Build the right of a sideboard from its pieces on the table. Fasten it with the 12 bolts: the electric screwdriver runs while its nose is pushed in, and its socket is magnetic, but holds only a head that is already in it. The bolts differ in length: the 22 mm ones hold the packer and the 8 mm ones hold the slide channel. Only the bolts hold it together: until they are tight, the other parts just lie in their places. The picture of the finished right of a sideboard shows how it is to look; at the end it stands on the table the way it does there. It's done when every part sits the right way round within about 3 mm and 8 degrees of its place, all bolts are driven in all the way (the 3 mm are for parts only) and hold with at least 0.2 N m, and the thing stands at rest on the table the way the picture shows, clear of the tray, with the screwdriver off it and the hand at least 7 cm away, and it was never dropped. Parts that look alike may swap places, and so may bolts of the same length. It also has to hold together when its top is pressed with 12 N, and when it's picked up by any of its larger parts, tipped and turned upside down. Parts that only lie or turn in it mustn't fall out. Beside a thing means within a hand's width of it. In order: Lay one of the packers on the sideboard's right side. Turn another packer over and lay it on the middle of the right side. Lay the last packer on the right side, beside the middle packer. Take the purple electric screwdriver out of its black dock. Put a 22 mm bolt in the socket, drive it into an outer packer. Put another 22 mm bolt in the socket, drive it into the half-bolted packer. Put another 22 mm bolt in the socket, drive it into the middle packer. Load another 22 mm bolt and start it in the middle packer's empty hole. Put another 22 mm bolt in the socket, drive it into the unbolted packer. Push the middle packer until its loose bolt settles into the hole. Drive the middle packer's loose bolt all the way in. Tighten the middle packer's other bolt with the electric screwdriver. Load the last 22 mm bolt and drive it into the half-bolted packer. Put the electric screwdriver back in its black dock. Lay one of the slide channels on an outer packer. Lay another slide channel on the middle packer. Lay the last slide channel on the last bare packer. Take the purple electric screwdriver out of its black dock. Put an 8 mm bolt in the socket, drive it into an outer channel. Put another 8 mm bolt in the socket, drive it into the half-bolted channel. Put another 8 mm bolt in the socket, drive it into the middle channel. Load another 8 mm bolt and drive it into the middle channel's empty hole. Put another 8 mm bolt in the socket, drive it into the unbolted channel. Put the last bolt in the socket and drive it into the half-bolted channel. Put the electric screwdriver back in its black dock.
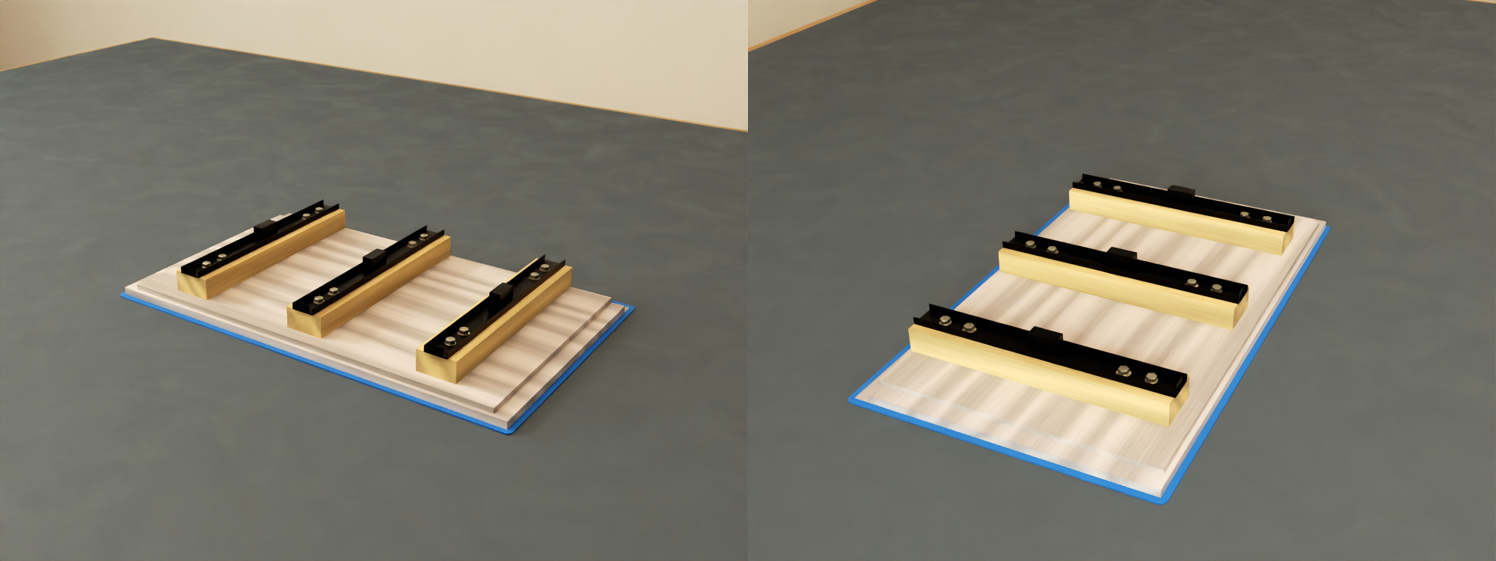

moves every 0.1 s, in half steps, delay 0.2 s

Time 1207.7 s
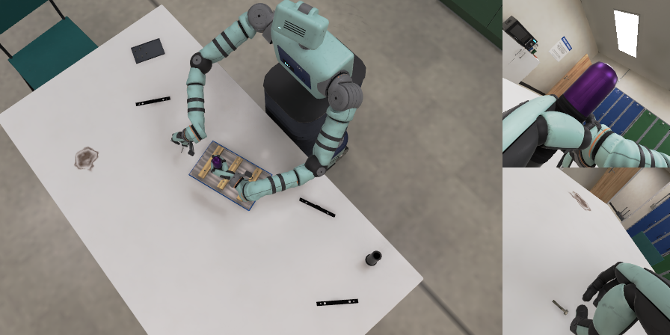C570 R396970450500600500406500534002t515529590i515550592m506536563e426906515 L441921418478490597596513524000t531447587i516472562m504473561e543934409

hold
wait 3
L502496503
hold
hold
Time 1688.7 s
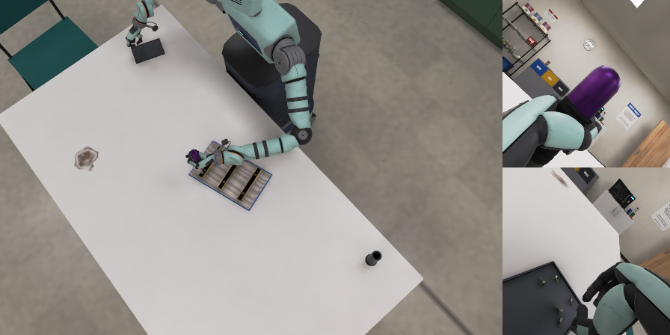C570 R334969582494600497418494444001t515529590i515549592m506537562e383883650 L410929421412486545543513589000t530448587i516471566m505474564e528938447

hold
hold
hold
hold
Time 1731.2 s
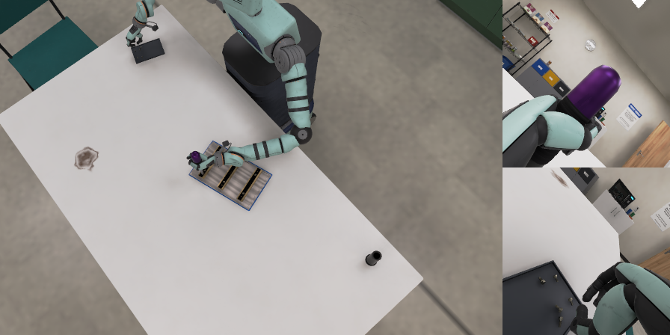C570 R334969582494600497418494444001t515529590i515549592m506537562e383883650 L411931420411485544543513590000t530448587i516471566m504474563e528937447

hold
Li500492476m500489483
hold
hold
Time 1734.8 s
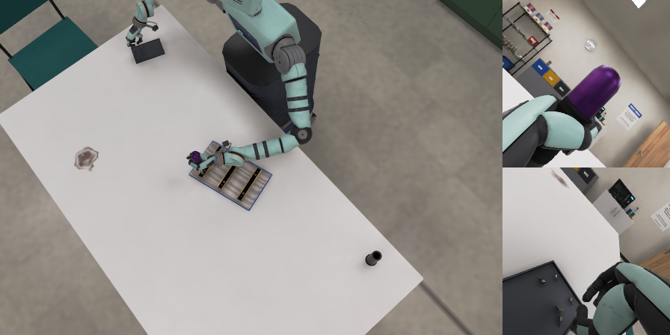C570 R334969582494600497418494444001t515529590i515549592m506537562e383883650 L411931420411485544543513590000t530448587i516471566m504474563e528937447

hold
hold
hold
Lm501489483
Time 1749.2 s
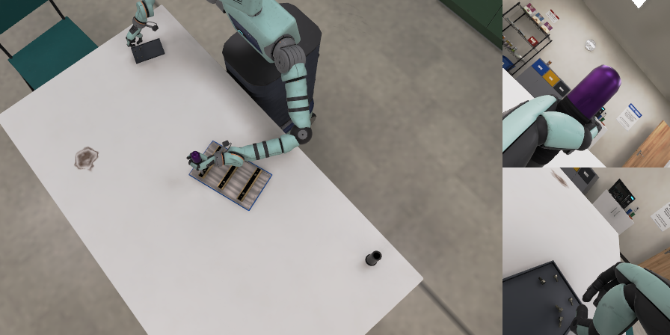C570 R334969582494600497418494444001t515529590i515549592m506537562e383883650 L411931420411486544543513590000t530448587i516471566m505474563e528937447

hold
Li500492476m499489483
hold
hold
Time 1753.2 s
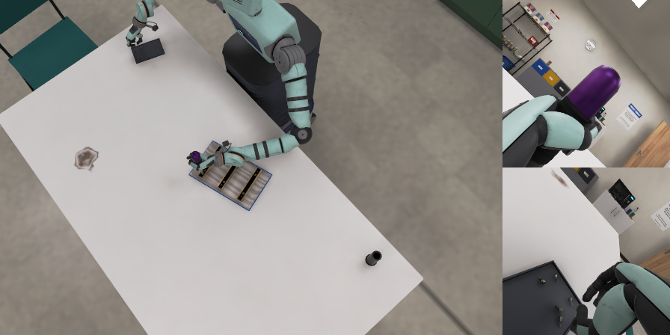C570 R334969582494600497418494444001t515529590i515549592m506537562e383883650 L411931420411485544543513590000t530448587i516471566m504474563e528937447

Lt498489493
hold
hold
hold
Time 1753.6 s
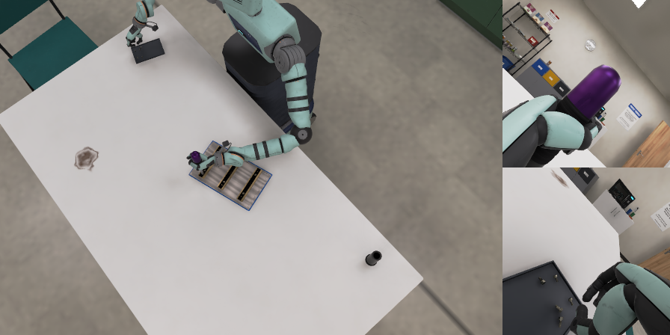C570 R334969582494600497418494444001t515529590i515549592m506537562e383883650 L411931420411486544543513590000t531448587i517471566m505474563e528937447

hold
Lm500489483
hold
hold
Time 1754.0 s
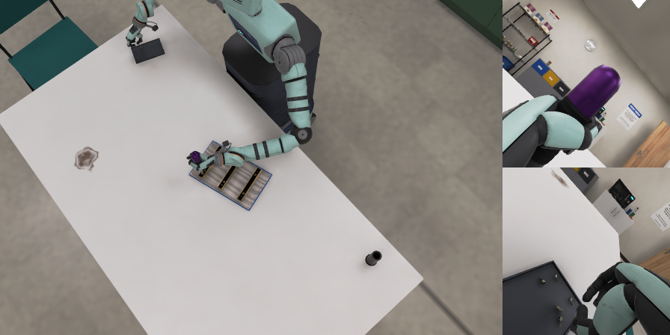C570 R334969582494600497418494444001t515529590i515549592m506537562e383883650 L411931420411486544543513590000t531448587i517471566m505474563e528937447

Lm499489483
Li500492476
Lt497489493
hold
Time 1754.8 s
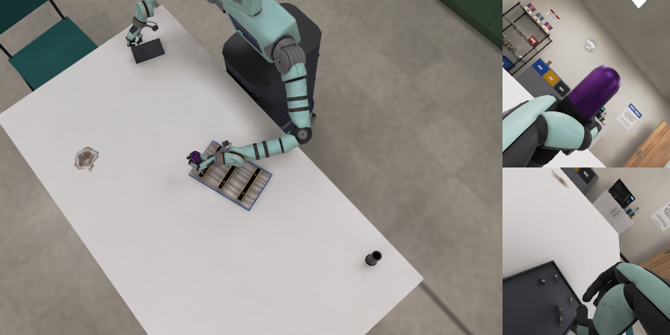C570 R334969582494600497418494444001t515529590i515549592m506537562e383883650 L411931420411485544543513590000t530448587i516471566m504474563e528937447

hold
hold
Lm500489483
hold
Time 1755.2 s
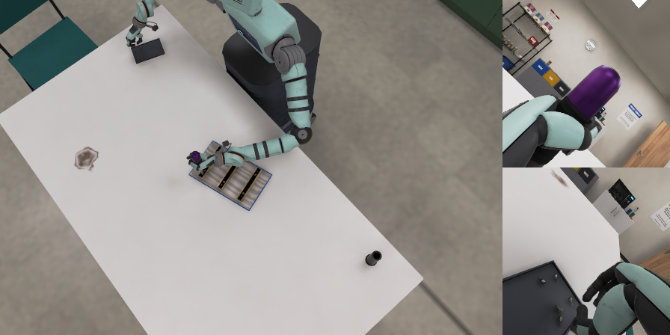C570 R334969582494600497418494444001t515529590i515549592m506537562e383883650 L411931420411485544543513590000t530448587i516471566m504474563e528937447

hold
hold
Lm501489483
Li501492476
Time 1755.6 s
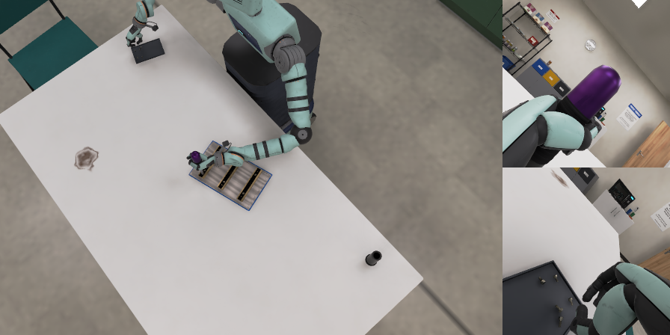C570 R334969582494600497418494444001t515529590i515549592m506537562e383883650 L411931420411485544543513590000t530448587i516471566m504474563e528937447

hold
hold
hold
hold
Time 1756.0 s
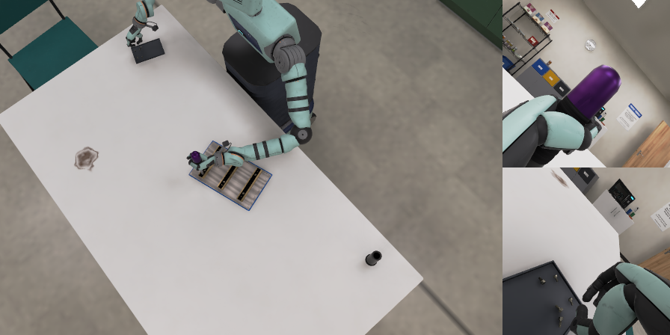C570 R334969582494600497418494444001t515529590i515549592m506537562e383883650 L411931420411485544543513590000t530448587i516471566m505474563e528937447

hold
hold
Lm500489483
hold
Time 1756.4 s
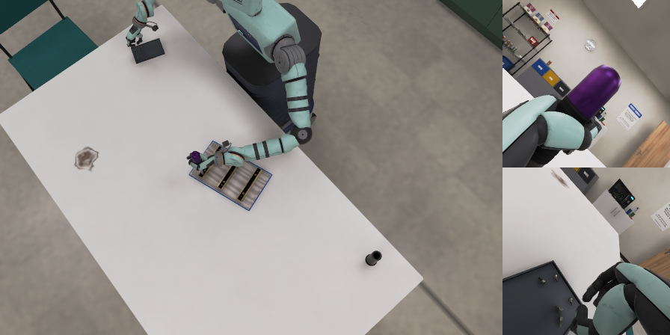C570 R334969582494600497418494444001t515529590i515549592m506537562e383883650 L411931420411486544543513590000t530448587i516471566m505474563e528937447

hold
hold
Lm499489483
hold
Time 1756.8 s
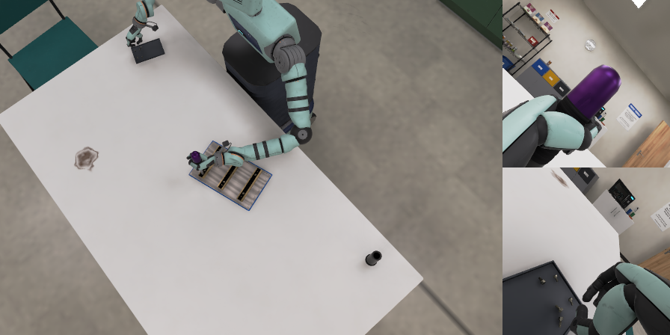C570 R334969582494600497418494444001t515529590i515549592m506537562e383883650 L411931420411485544543513590000t530448587i516471566m505474563e528937447

hold
hold
hold
Li500492476
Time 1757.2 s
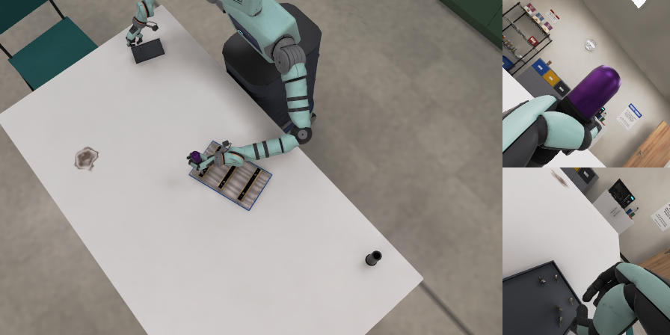C570 R334969582494600497418494444001t515529590i515549592m506537562e383883650 L411931420411485544543513590000t530448587i516471566m504474563e528937447

hold
hold
hold
Lm500489483
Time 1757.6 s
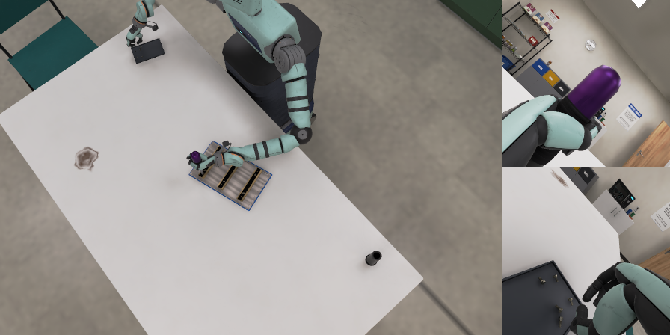C570 R334969582494600497418494444001t515529590i515549592m506537562e383883650 L411931420411485544543513590000t530448587i516471566m504474563e528937447

hold
hold
hold
Lm501488483
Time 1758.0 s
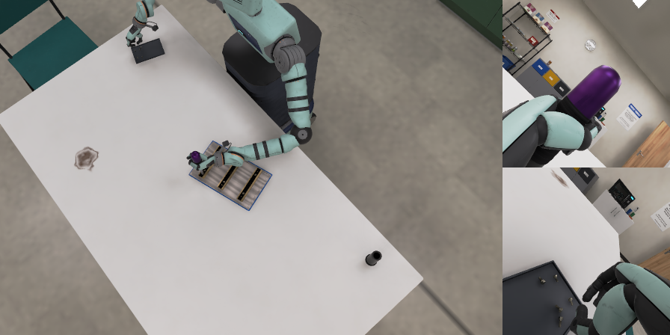C570 R334969582494600497418494444001t515529590i515549592m506537562e383883650 L411931420411485544543513590000t530448587i516471566m504474563e528937447

hold
Lt498489493i501492476
hold
hold
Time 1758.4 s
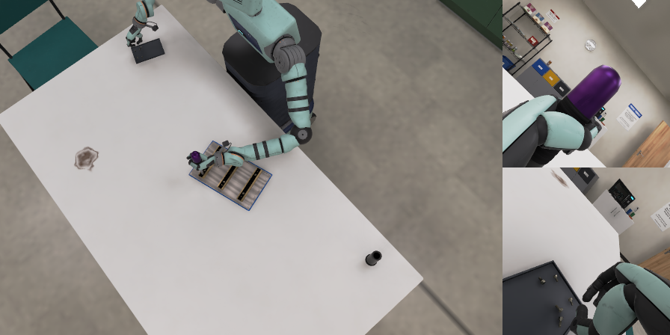C570 R334969582494600497418494444001t515529590i515549592m506537562e383883650 L411931420411485544543513590000t530448587i516471566m505474563e528937447

hold
hold
hold
Lm500489483
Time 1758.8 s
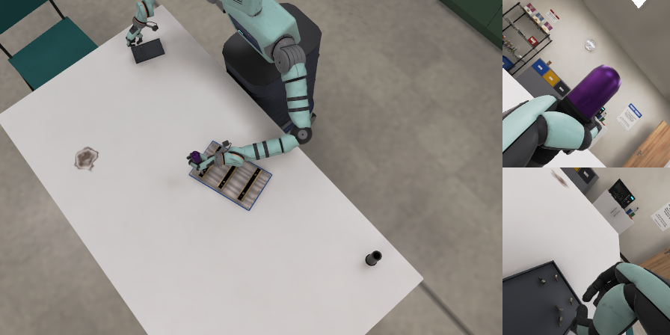C570 R334969582494600497418494444001t515529590i515549592m506537562e383883650 L411931420411486544543513590000t530448587i516471566m505474563e528937447

hold
hold
Lm499489483
hold
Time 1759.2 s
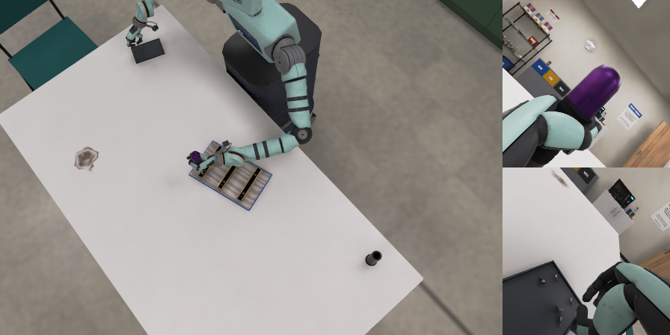C570 R334969582494600497418494444001t515529590i515549592m506537562e383883650 L411931420411485544543513590000t530448587i516471566m505474563e528937447

hold
hold
hold
hold
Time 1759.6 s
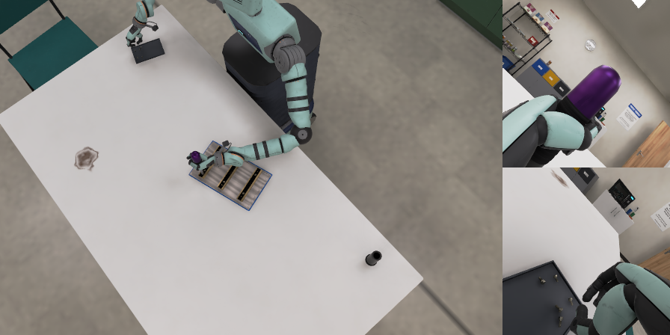C570 R334969582494600497418494444001t515529590i515549592m506537562e383883650 L411931420411485544543513590000t530448587i516471566m504474563e528937447

Li500492476
hold
hold
hold
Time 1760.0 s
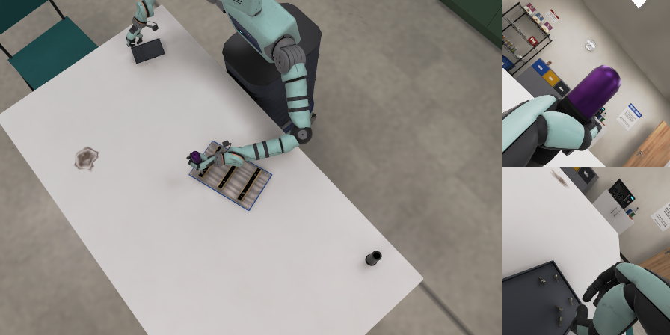C570 R334969582494600497418494444001t515529590i515549592m506537562e383883650 L411931420411485544543513590000t530448587i516471566m504474563e528937447

Lm500488483
hold
hold
hold
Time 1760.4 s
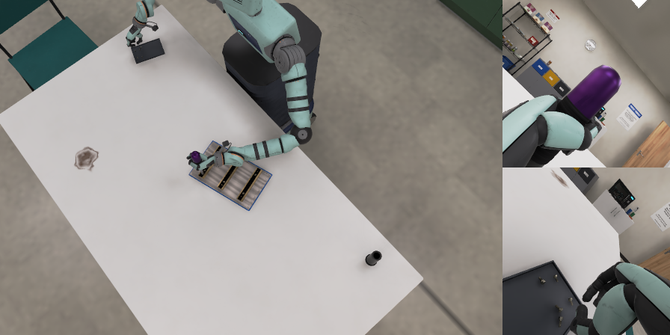C570 R334969582494600497418494444001t515529590i515549592m506537562e383883650 L411931420411485544543513590000t530448587i516471566m504474563e528937447

Lm501488483
hold
hold
Li501492476
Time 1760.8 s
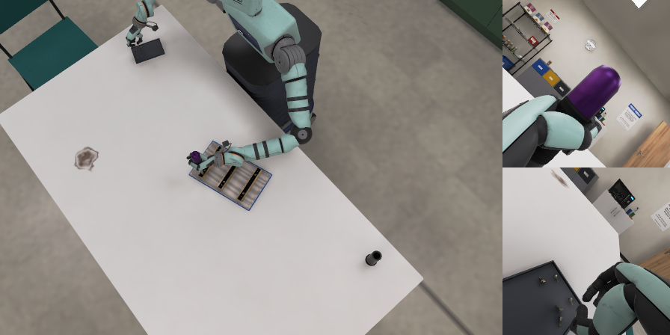C570 R334969582494600497418494444001t515529590i515549592m506537562e383883650 L411931420411485544543513590000t530448587i516471566m505474563e528937447

hold
R507508496500508500500
R515522489500518500500
R516526488500520500500
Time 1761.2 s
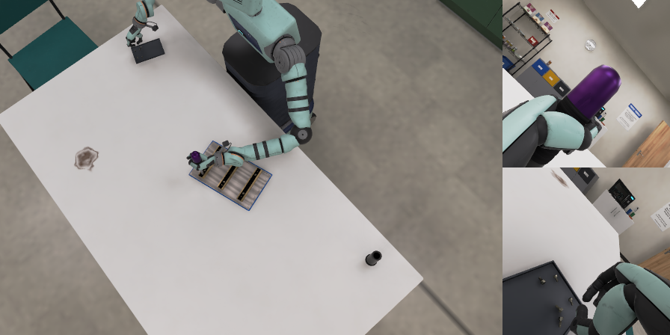C570 R335970581494600497416494446001t515529590i515549592m506537562e383884650 L411931420411485544543513590000t530448587i516471566m505474563e528937447

R515524489498518501500 Lm499489483
R510520494501512502500
R504518500
R502510499500500500500
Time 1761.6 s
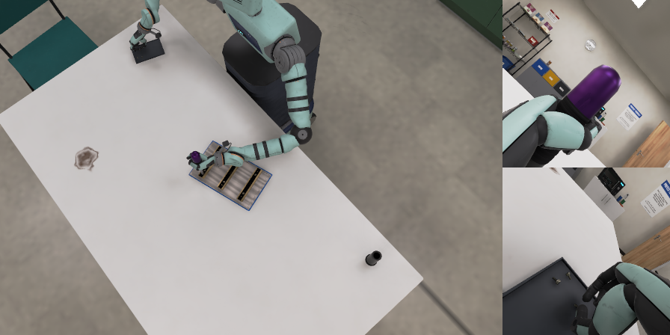C570 R337976580494600497410493457001t515529590i515549592m506537562e380891649 L411931420411486544543513590000t530448587i516471566m504474563e528937447

hold
hold
Ri500499500
Rt500504500i501495500
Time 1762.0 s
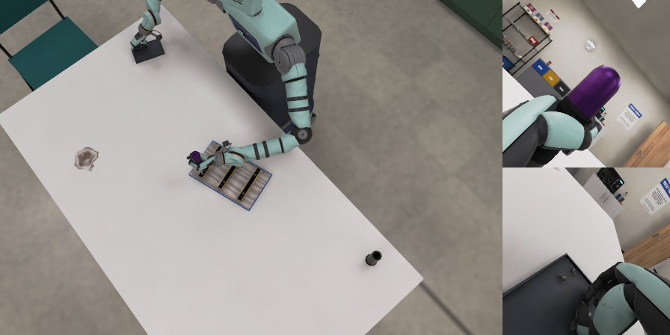C570 R337977580494600497410493457001t514529590i515549592m506537562e380892649 L411931420412485544543513590000t530448587i516471566m504474563e528937447

Li500492476
Ri500495500
Rt500503501i500496500
Rt500499500i499500500 Lm500488483
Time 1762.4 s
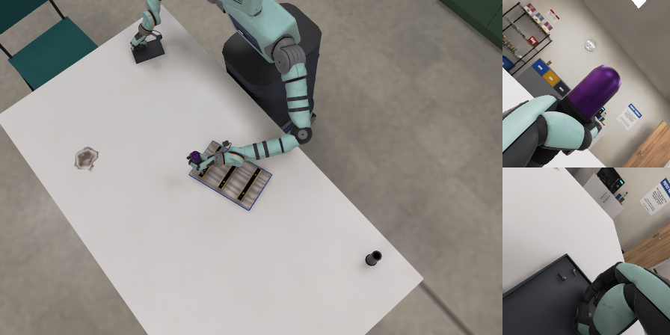C570 R337977579494600497410493457000t515533590i516545592m506537562e380892649 L411931420411485544543513590000t530448587i516471566m504474563e528937447

Rt500501499i500498499m500500499
Rt501502498i501498498m500500497
Ri501497499
Rm500500497
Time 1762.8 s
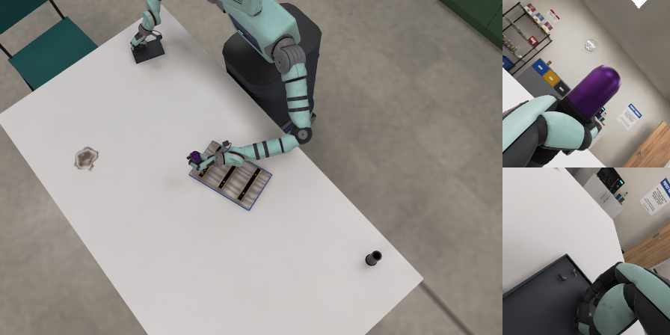C570 R337977579494600497410493457000t514533590i516544591m506537561e380892649 L411931420411485544543513590000t530448587i516471566m504474563e528937447

Rm500500497
Lm501488483
Rm500500498
hold
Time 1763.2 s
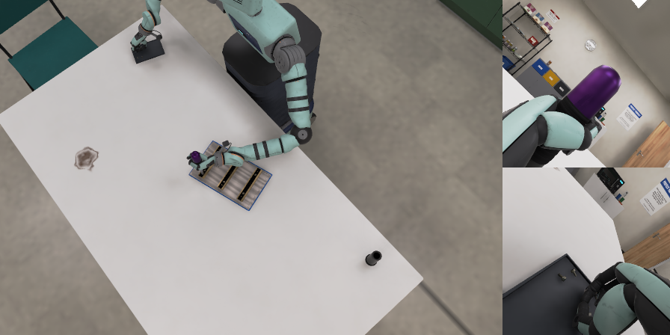C570 R337977580494600497410493457000t515533590i517544592m506537557e380892649 L411931420411485544543513590000t530448587i516471566m505474563e528937447

Li501492476
hold
hold
R500496500i500498499 L502504499
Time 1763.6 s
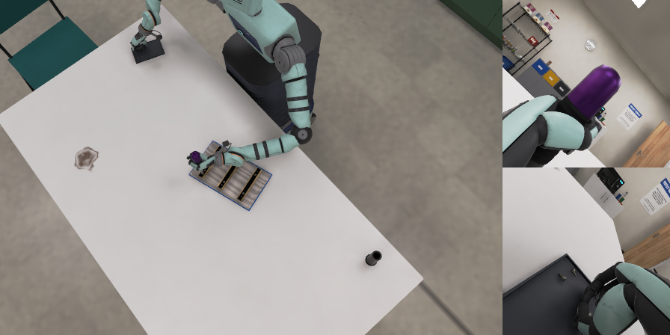C570 R337977579494600497410493457000t515533590i517544592m506537556e380892649 L411931420411485544543513590000t530448587i516471566m505474563e528937447

R500494500503500501500t500502499 Lm500488483
R503484489512500500500m500500501 L503502501501500502500
R509472472522496499500t500501500i500499499 L503500501
R522470449528490505500 L502498499m499488483
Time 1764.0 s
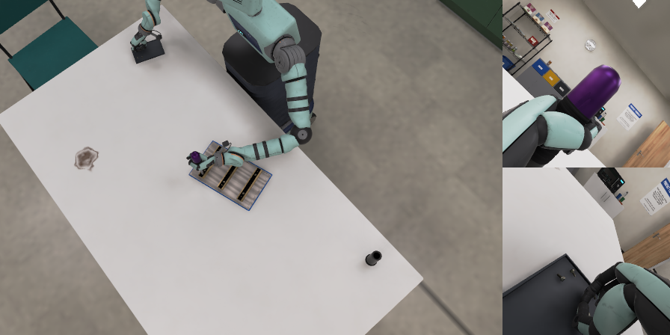C570 R337976579494600501410495457000t515533590i516544592m506537556e379892648 L411931420411486544543513590000t530448587i516471566m505474563e528937447

R534476426527482512500m500500501 L503496501
R539478414528480516500 L503492501501500502500
R541478410526480517500 L503490501
R541476410524478518500m500500501e465556410 L503480501
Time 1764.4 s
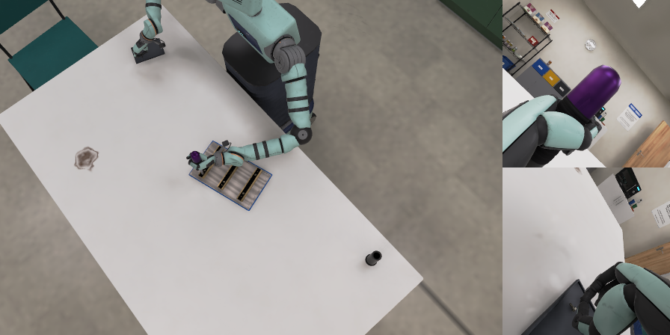C570 R343971565485597521416499446000t515533590i516543591m506537558e373902639 L411930420411486544543513590000t530448587i516471566m504474563e528937447

R540478413525478520500 L503466501i500492476
R542480412522480522500 L497456506498504501500
R542482412520480523500 L488452511498508501500
R544484411518480524500 L474448519498514501500
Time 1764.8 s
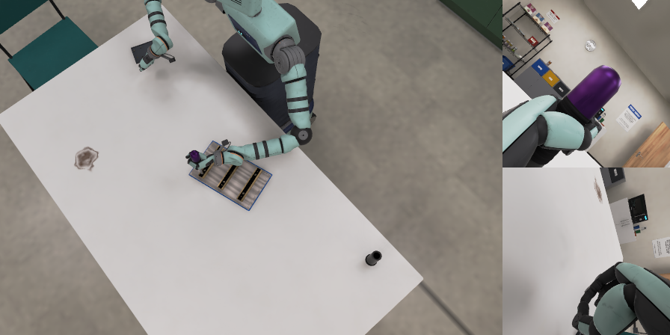C570 R351966544467588534426498433000t515533590i516543591m506537558e366914618 L410925420412485545543513589000t530448587i516471566m504474563e528936446

R544484411516480528500e503534388 L460448527499520503500m501488483
R543482414514478529500 L453448531498526504500
R542484416513478527500 L452448534498530504500
R542484416513478527500 L457448538498532504500i501492476
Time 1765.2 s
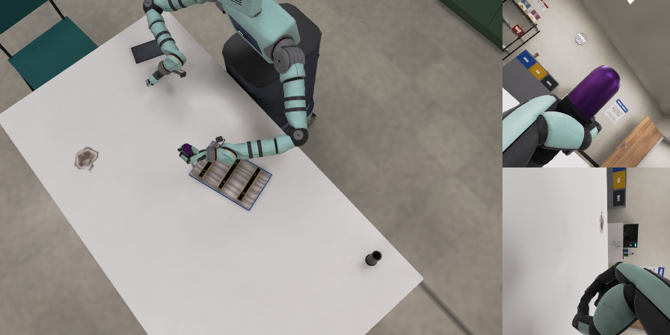C570 R360962524445574538438494421000t515533590i516543591m506537558e367922593 L402914425420482558556515582000t530448587i516471566m505474563e520923439

R541484415513478527500e526504405 L460450543497532502500t499489493
R541482415513480527500i500499500 L467454551497530502500
R539480414511478528500e534484410 L474458556498530504500
R539482414511478528500 L484462562498530504500
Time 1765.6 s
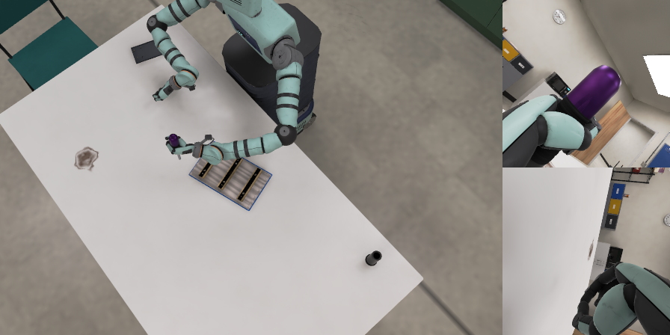C570 R368959504425556535453492412000t515533590i516543591m506537558e373925572 L393904435437480575573518566000t531448587i516471566m505474563e509909436

R541484415513478527500e542470416 L494466570495528503500t498489493
R541486415513478527500t500501500 L498470574496528505500
R540488413513478527500 L500474578498528504500
R539490414512476525500e558466428 L502478577498528504500
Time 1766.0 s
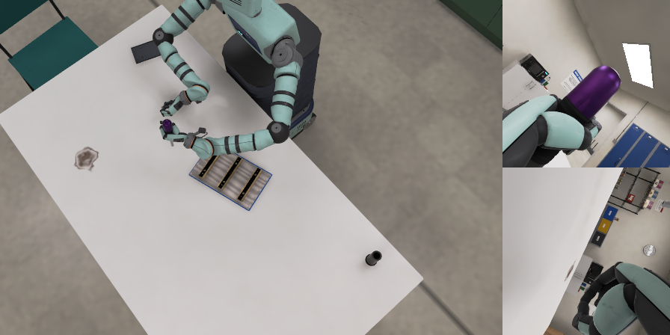C570 R377955483410534527469493405000t515533590i516543591m506537558e383919553 L391897449456479587585522549000t531448587i516471566m505474563e503904436

R537488415512476525500 L504478576498526504500
R530488428510480522500i500499499 L505480566498522504500
R522490449509484516500 L504484553497518502500
R511494471505488509500 L503488533m500488484
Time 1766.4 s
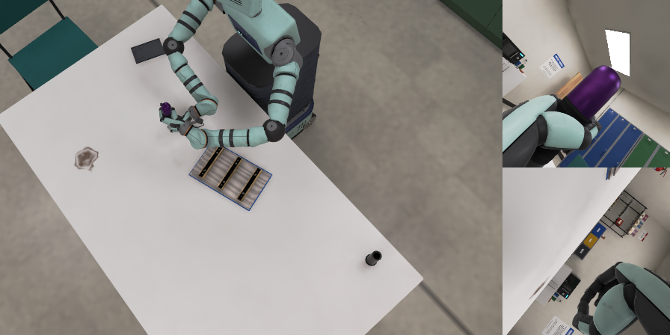C570 R385952464402513514485498401000t515534590i516543591m506537558e397914539 L392894465474478594591525532000t531448587i516471566m505474563e498902437

R501496490i500499500 L500492516498504501500
R499498503500498500500 L501496506t497489493
hold
Rt500501499
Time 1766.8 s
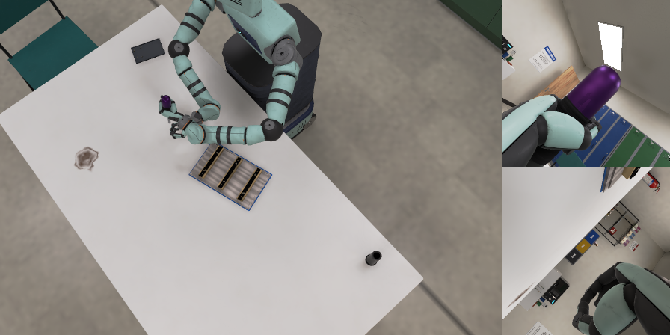C570 R386952460401508510490500400000t515534590i516542591m506537558e400913537 L392893469478478595593526527000t531448587i516471566m505474564e497902437

hold
Lm499489483
hold
hold
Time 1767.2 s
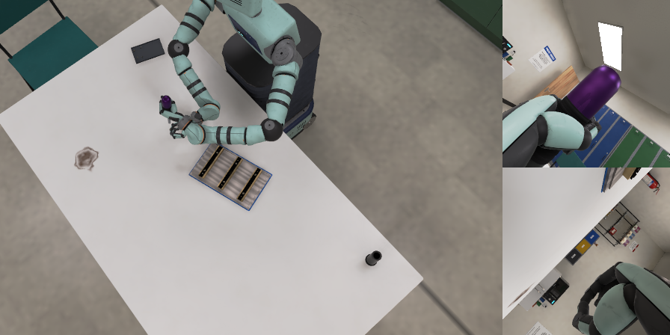C570 R386952460401508510490500400000t515534590i516542591m506537558e400913537 L392893469478478595593526527000t530448587i516471566m504474563e497902437

hold
hold
Lm500489483
hold
Lm501489483
Lt498489493
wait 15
Lm500489483
hold
hold
hold
hold
hold
hold
Lt499489493
hold
hold
Lt498489493
hold
hold
hold
hold
hold
hold
hold
hold
hold
hold
hold
hold
hold
Lt497489493
hold
hold
hold
hold
hold
hold
hold
Lt498489493
hold
hold
hold
Lm499489483
hold
hold
hold
Lm500489483
hold
hold
Lm501489483
hold
hold
hold
hold
hold
hold
hold
hold
hold
hold
hold
Lm500489483
hold
Lt499489493
hold
hold
Lt498489493
hold
hold
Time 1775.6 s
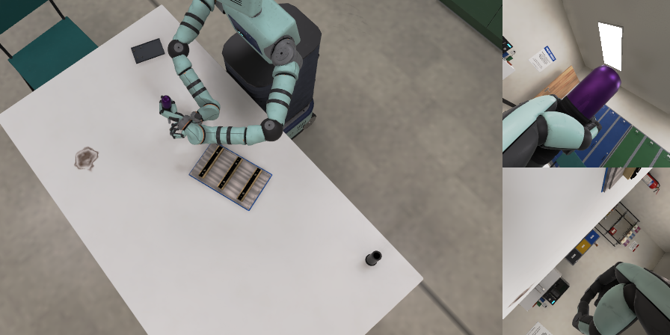C570 R386952460401508510490500400000t515534590i516542591m506537558e400913537 L392893469478478595593526527000t530448587i516471566m504474563e497902437

hold
hold
hold
hold
hold
hold
hold
hold
hold
hold
Lt497489493
hold
hold
hold
hold
hold
hold
hold
Lt498489493
hold
hold
Lm499489483
hold
hold
hold
Lm500489483
hold
hold
Lm501489483
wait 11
Lm500489483
hold
hold
hold
hold
hold
hold
Lt499489493
hold
hold
Lt498489493
hold
L500496504
L498502504499496498500
L494512501500490496500
L487520498502482496500
